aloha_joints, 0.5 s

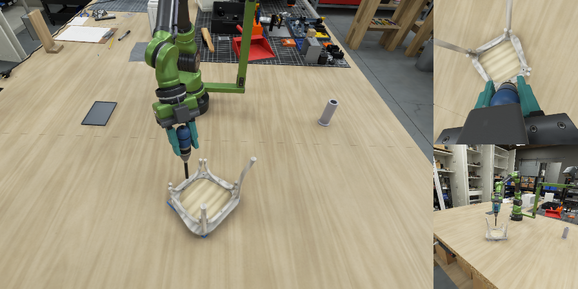R joints 12 8 12 107 0 54 -53, 435 40 211, 33 20 -92, 51 -86 -1, 39. Camera 835 110 656, -68 1 -73, -2 100 3
[0.212, 0.142, 0.218, 1.871, -0.005, 0.935, -0.920, 0.41]

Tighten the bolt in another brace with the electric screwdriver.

[0.214, 0.157, 0.217, 1.887, 0.009, 0.900, -0.921, 0.31]
